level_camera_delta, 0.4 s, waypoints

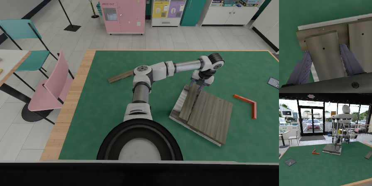R 373 594 421, 0 100 1, 87 0 -49, 51. Base. Camera 671, 0 85 53, 100 0 0

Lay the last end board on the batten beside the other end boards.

R499515499500499500490 B500500500
